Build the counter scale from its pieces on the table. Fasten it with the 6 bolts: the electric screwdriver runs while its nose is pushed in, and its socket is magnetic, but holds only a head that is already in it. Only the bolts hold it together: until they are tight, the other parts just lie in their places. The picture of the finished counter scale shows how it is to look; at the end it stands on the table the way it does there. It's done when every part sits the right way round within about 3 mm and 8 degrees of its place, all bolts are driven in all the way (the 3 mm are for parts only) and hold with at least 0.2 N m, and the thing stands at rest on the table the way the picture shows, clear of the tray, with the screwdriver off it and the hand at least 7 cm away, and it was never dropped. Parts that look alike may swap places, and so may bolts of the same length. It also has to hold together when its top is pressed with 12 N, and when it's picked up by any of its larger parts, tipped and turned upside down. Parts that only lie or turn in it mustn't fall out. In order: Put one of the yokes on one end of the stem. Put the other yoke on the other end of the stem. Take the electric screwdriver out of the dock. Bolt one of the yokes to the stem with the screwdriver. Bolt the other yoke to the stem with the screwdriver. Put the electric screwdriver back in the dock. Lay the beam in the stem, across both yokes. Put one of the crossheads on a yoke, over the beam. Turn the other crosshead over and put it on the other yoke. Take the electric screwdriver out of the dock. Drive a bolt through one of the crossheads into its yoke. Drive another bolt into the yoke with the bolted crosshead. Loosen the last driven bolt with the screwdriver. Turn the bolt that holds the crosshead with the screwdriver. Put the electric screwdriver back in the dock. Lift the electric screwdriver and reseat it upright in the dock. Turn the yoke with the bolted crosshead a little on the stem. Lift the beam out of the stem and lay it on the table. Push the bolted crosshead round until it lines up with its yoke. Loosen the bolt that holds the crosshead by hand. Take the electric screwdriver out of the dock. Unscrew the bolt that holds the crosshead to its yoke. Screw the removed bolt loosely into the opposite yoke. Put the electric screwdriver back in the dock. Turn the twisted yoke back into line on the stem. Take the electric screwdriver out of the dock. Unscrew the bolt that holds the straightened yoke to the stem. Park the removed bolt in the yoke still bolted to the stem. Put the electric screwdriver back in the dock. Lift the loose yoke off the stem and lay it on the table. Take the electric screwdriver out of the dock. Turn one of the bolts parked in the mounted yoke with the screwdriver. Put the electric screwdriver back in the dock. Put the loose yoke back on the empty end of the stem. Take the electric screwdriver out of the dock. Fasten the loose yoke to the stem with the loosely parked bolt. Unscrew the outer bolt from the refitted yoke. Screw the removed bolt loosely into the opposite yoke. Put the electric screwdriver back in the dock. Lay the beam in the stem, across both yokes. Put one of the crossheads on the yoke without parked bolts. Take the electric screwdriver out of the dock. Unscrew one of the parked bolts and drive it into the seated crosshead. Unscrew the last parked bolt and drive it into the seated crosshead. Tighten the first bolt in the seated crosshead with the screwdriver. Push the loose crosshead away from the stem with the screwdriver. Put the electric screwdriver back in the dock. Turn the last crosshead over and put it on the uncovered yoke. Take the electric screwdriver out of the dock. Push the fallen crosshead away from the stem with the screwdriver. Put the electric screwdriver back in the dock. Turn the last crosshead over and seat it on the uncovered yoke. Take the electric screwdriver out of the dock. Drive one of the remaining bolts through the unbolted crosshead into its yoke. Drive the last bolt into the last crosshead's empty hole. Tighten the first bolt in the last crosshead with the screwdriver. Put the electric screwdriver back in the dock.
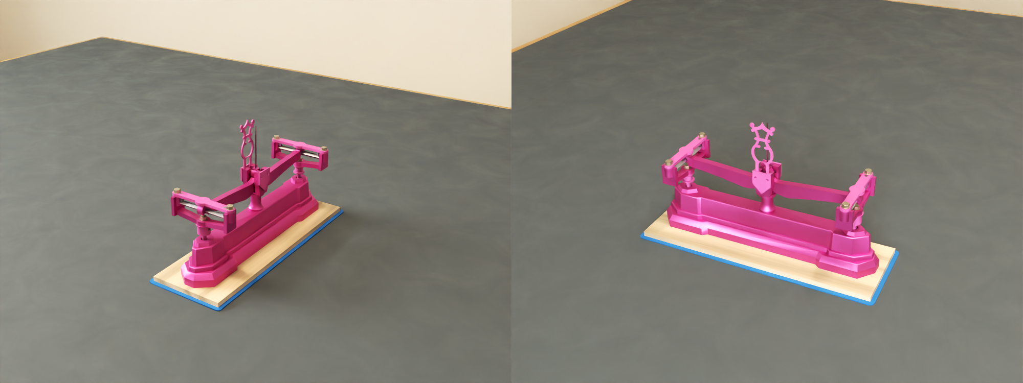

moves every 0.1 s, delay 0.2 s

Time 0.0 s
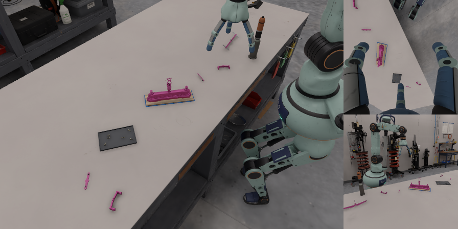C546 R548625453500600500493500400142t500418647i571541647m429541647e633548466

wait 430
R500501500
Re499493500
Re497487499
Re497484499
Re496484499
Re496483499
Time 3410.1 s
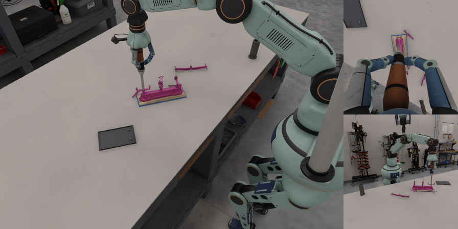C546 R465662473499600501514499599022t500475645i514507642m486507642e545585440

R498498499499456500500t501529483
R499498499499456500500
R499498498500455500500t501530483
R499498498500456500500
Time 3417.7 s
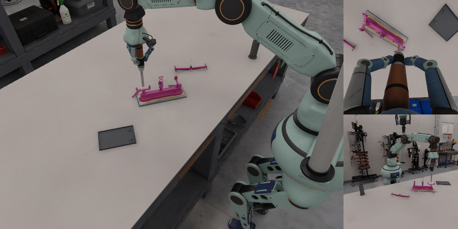C546 R463657471499600500402499480022t500475644i514507642m486507642e545585439

R500500501500533500500
R500500501500533500500t501529484
R501500502500532501500m518485487
R501500502500532501500
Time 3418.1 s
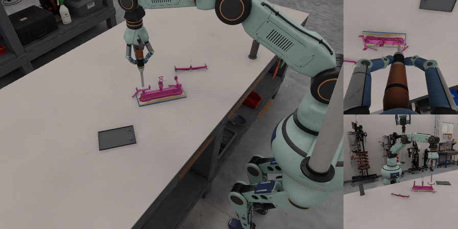C546 R463657471499600501404499529022t500475644i514507642m486507642e544585439

R501500502499533501500
R501500501499533500500t501529483m518485486
R501500501500532500500t501529483
R501500501500532500500
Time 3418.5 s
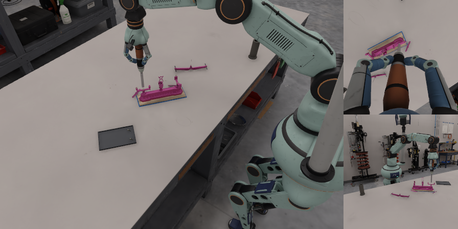C546 R464658472499600501426499568022t500475644i514507642m486507642e545585439

R502500501500533501500
R502500501500533501500t501529484
R502499501499533500500t501529484
R501500500499533500500t501529484
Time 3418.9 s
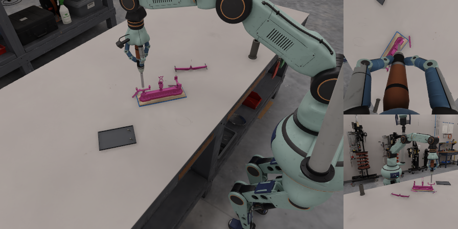C546 R464658473499600501474498596022t500475644i514507642m486507642e545584439

R501500500500533500500t501529484
R502500499500532500500
R502500499500532500500
R502500500500533500500
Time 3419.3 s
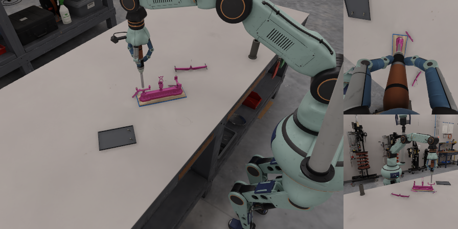C546 R465659473500600501524499597022t500475644i514507642m486507642e545584440

R502500500500533501500
R502500499500533501500
R502499498499532500500
R501500498499532500500
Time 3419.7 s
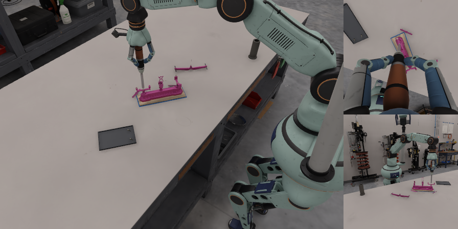C546 R466659473500600501563499577022t500475644i514507642m486507642e546583439

R501501499500533500500
R501500499500532500500
R501500498500528500500
R500500498500522500500
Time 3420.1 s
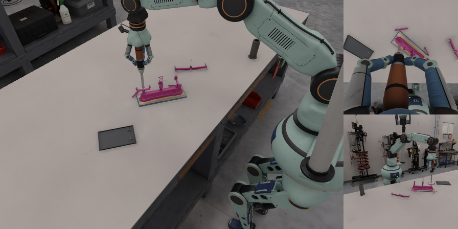C546 R466659472500600501595499532022t500475644i514507642m486507642e546583439

R500500499500515500500
R500499500500509500500
hold
R501499500500501500500
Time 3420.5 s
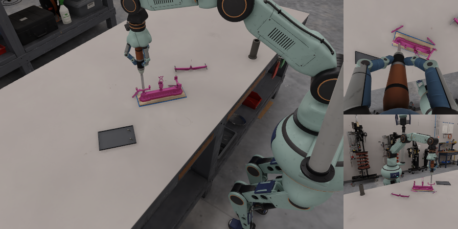C546 R466660471501600501600499507022t500475644i514507642m486507642e546583439

hold
R500499500
hold
Rt501529484
Rt501529484
